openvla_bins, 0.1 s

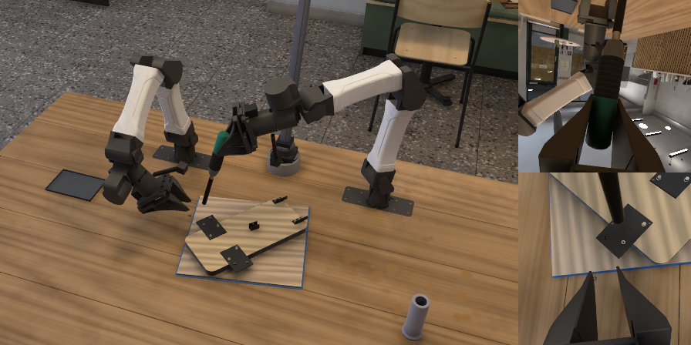R -193 82 1568, 57 63 52, -6 67 -74, 30. L -90 -55 1428, -96 25 13, 5 60 -80, 30. Camera 1150, 1 -77 -64

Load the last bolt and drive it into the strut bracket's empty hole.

125 128 135 128 107 139 104 139 136 117 131 121 114 67
